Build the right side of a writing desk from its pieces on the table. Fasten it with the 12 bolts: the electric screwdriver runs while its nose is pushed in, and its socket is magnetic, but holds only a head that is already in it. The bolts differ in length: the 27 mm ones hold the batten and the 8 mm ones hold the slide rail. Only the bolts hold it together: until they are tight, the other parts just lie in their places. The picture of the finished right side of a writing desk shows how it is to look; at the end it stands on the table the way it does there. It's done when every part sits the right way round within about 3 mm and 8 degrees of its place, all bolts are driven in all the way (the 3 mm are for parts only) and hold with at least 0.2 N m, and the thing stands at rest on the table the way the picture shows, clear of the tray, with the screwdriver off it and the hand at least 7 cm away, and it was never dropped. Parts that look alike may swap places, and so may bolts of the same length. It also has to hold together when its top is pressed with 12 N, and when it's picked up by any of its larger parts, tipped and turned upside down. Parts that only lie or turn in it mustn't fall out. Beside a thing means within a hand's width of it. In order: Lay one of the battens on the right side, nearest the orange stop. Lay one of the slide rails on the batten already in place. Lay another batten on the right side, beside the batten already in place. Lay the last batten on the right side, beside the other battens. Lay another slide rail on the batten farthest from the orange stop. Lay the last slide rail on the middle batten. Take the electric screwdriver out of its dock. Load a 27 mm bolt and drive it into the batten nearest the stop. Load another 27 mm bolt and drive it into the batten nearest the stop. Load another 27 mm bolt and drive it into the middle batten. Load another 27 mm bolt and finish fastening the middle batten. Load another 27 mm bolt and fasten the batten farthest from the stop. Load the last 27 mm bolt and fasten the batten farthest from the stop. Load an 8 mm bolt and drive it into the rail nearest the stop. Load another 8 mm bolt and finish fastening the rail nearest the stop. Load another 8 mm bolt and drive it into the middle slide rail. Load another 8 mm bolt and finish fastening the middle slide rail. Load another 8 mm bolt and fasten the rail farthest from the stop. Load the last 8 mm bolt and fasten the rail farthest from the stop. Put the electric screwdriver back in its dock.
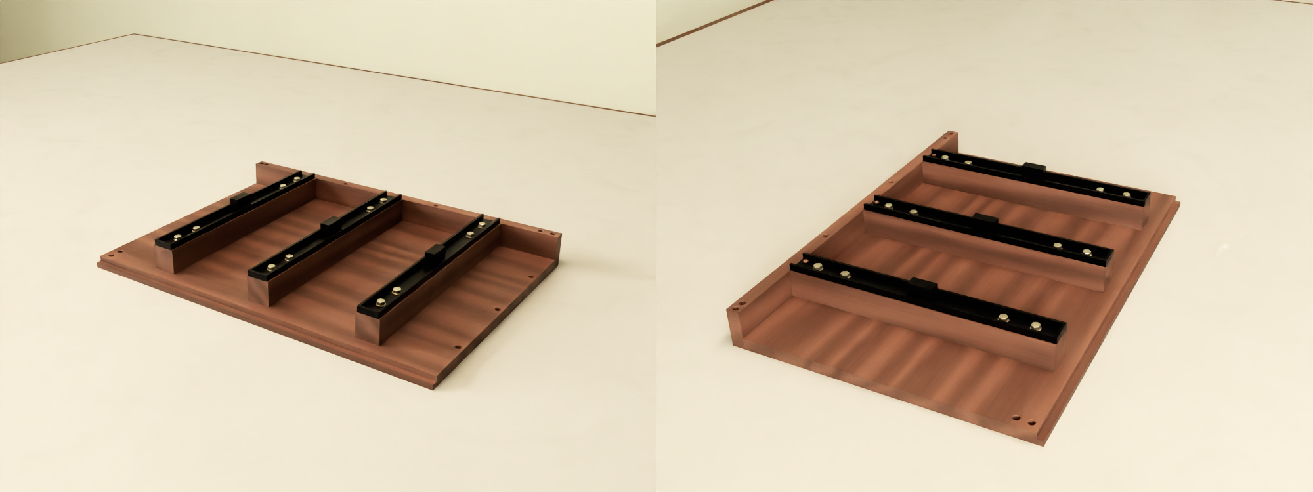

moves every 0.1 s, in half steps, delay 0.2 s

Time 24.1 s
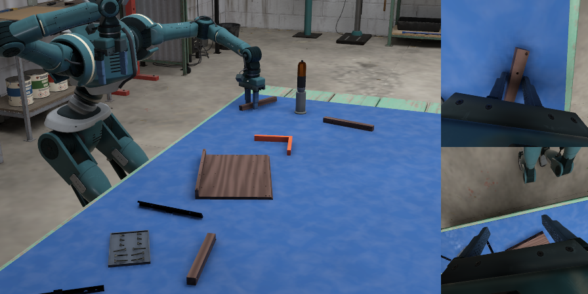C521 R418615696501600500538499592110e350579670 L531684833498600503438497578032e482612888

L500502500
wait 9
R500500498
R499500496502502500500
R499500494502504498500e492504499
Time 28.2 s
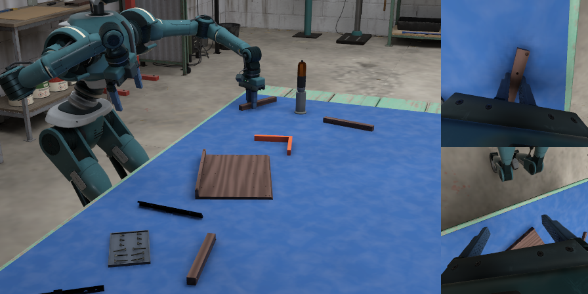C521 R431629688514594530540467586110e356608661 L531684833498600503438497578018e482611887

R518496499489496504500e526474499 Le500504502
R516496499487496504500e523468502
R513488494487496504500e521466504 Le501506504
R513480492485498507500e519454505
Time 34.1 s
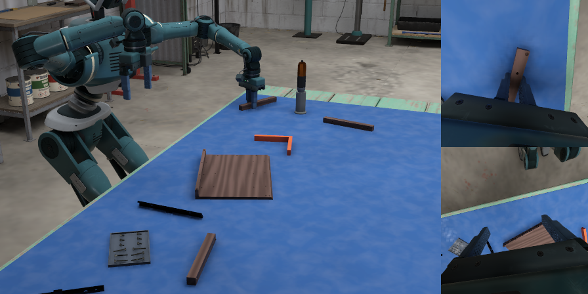C521 R438623682501600500539499592110e368587662 L531684833498600503438497578018e482612888

R537522550525500490460 L502466500
R548526567534500486460 L501454496498502500500
R556528576540500483460 L496446489492506501500
R559528581541500481468e520512497 L485442474480512503500
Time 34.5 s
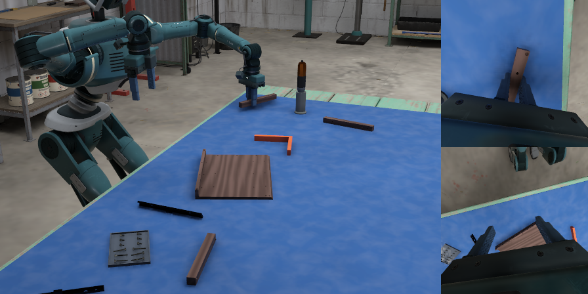C521 R443626689506599511538487592081e370587662 L531680833498600503438497578018e481611888

R559526583543500480500 L476440453467522508500
R561524583544500482500 L465440439457530510500
R563524580543500480500 L459436430447536511500
R563522580543500480500e536522498 L457434426443536510500
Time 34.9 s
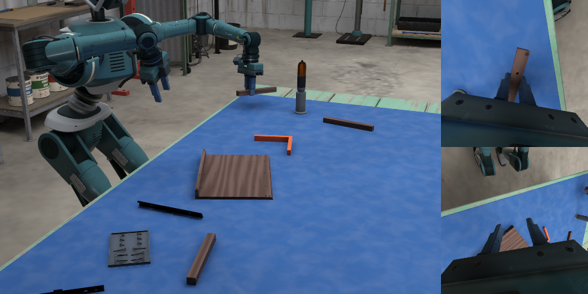C521 R456631706519590540535455583045e375590662 L528668827495599488446507584018e479609891

R561522583543500480500 L458432424441536508500
R561522581542502483500 L460438424440534504500
R561520581544502482500 L458446424437530499500e497510505
R560520579543500480500 L456462424436526495500
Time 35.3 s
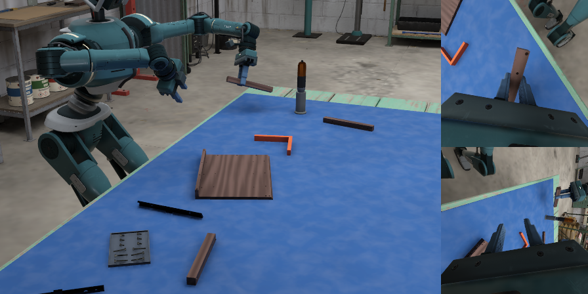C521 R470636723530569566526427564040e384595661 L519653811480586452468541586018e477610893

R558524577543500480500e554596509 L454480423436524493500
R558524575541500481500e552624517 L452500421435520491500e501540496
R557520573541502481500e548638532 L449510418433514489500
R549516560538502483500e537626540 L455510431441510490500
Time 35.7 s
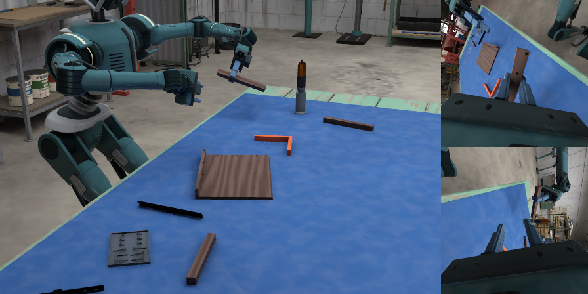C521 R483641740537540584515408537040e397610662 L509644794468556423487578562018e476615894

R531516539525502490500 L470512455462506492500e502562486
R521508525515502493500e511564529 L480506469475504494500e491578485
R516504522513500494500e507564531 L481504473477504496500e484590480
R518508519513500494500e506562535 L483504474477502496500e479594473
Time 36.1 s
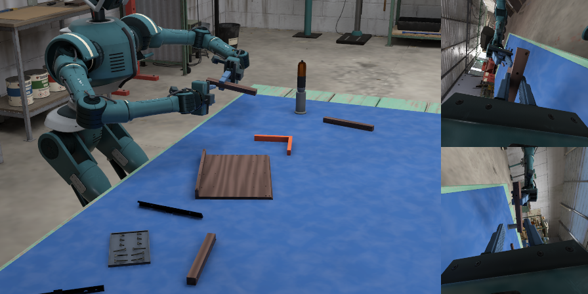C521 R493645753541513590505401512040e405634669 L500645780464523410497597526018e477626891

R513508514511500496500e504554532 L483504474477502496500e474592468
R507504507510500496500 L483504474479502496500e475584464
R504502499e495530517 L489502482486502498500e481558471
R499500496
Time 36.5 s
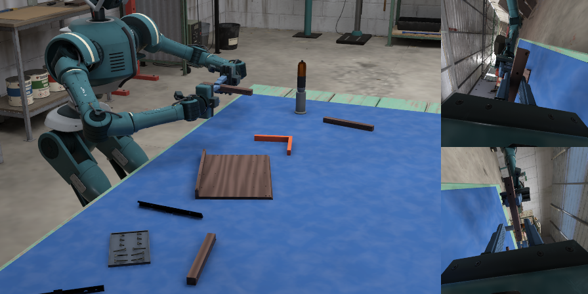C521 R497646757541503591501400503040e407647676 L495646775462508408501600509018e473646886

hold
R500500498502500500500
hold
hold
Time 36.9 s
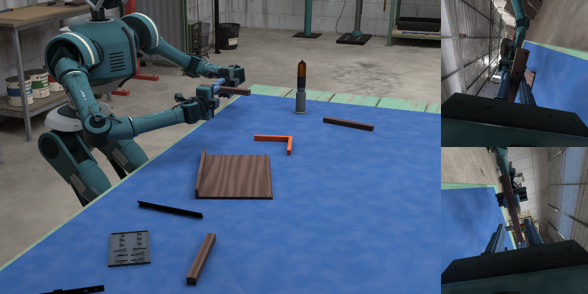C521 R497646757541500591499400501040e406651678 L494646772461503408502600502018e470653882

hold
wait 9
R500500500500500500494
R501500506
R504500513e506510509
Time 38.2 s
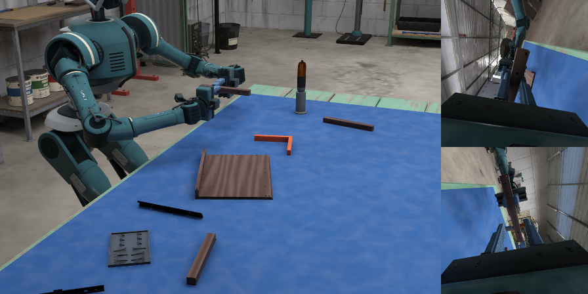C521 R497646756541499591499400500040e406652679 L494646772461503408501600502018e470653882

R511502527e516516520
R519504537498500502500e523518528
R520502543e526520534
R518500544
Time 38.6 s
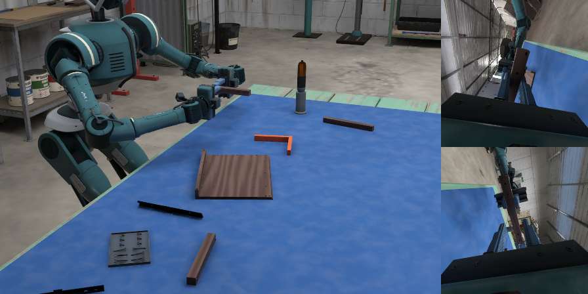C521 R498646760541499591499400500034e408653681 L494646772461503408501600502018e470653882

R514502536e520516531
R511500527500500500500
R505500519
R505500515
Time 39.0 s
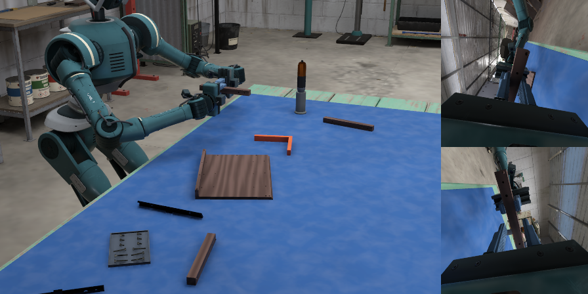C521 R502647769541501591500400500034e413657688 L494646772461503408502600502018e470653882

R504500510
R503500504
hold
hold
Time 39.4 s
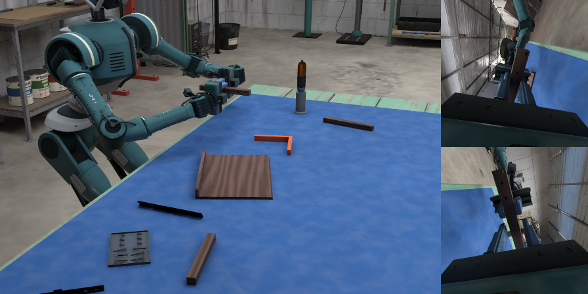C521 R503647772541500591500400500034e415658690 L494646772461503408501600502018e470653882

R500500500500500500466
hold
hold
hold
R500500500 L500500500
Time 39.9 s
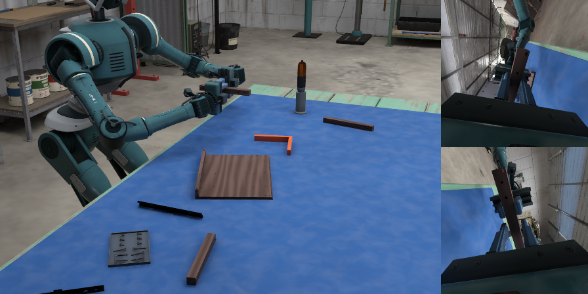C521 R503647772541500591500400500024e415658690 L494646772461503408501600502018e470653882

hold
L500500500500500498500
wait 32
L500500500500500498518
L500500500500500500500
hold
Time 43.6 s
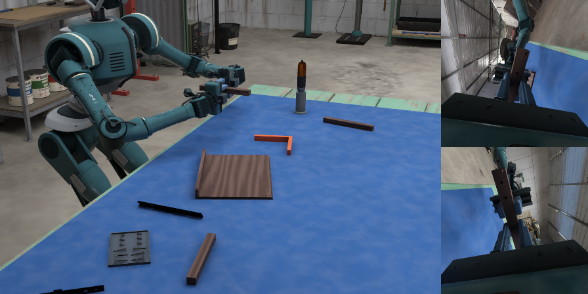C521 R503647772541500591500400500018e415658690 L494646772461503408502600502018e470653882

hold
hold
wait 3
L500500502e496508499
L504500513e490512500
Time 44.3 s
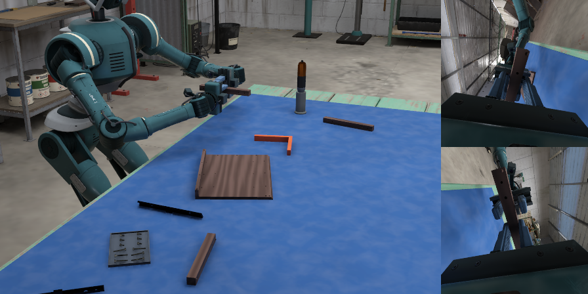C521 R503647772541500591500400500018e415658690 L494646772461503408502600502036e470653882

L511500527e485512505
L517496542504500497500e486506511
R500502500498498500500 L522494555510500496500e487500519
R499504496488496500500 L519490562523500492500
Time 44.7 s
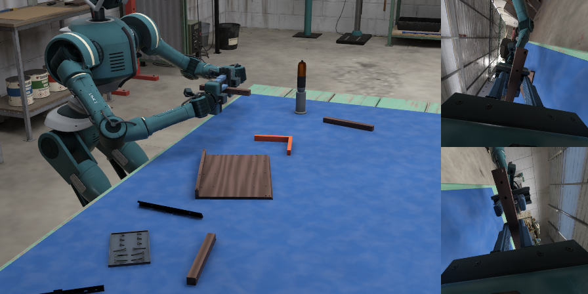C521 R503647772541500591500400500018e415658690 L496646777461503408502600503036e468655883

R501510492475496498500 L513484563538500483500
R500518486459494497500 L507476564551500479500
R499524482447490497500 L503472564557500478500
R500528476438488496500 L503468566559500476500
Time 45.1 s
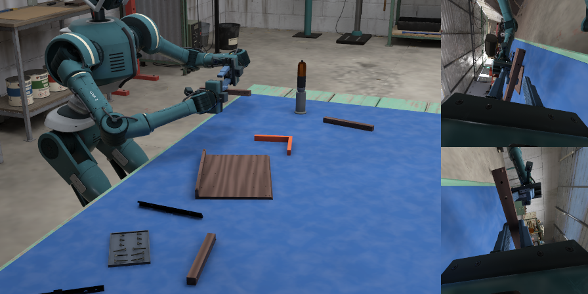C521 R503649771538513592499401514018e417654688 L499643790463527411512596525036e468648890

R501530471435488497500 L506468568560502473500
R503528469433488498500 L506468570561502475500
R501526469435484499500 L508468570561500475500
R498524468436480503500 L508466572561500475500e527456483
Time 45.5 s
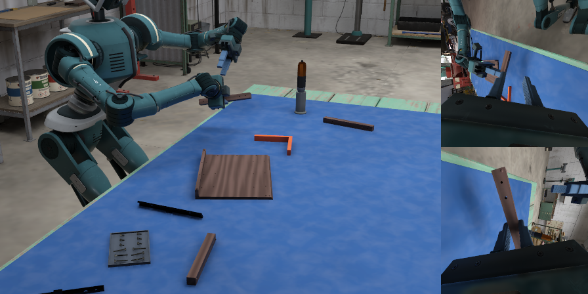C521 R503655766531553579494418558018e424636682 L500636804473570434529571564036e471630896

R498524466436476507500 L509464574561500475500e527448481
R499520470444476508500 L507468566553500479500e520448486
R498516476455480508500 L505474550542502483500e513454492
R498514478463482507500 L505478538534502486500e504450499
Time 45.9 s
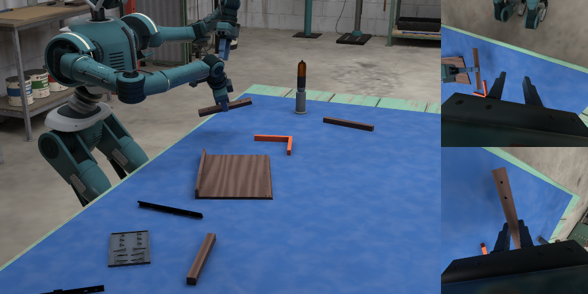C521 R503661759518585549483454587018e433620687 L502629820489595472538530588036e477620893

R498512478463482507500e525472536 L504482534529502489500e495440507
R498514476457480508500 L503484530525502492500e488440510
R498516476457480510500 L504488522517500493500e489456506
R501508482468486505500e518478535 L502492510508500497500
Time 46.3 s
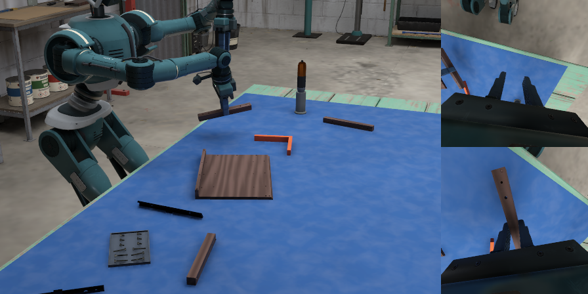C521 R503664754508597522472481594018e439612695 L503625829499600497540503592036e478608893

R500502490480492503500 L500496502
R499500496
R500502498498498500500 L500500500500500500500
hold
